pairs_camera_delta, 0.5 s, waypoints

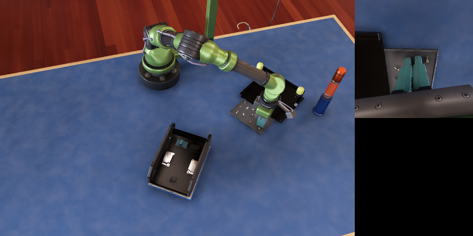R 315 15 1292, 0 57 82, -51 71 -49, 7. Camera 1086, 0 -57 -82

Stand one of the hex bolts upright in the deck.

position x=+0 y=-2 z=-3 rotation rx=+0.0 ry=+0.0 rz=-0.1 grip=-3
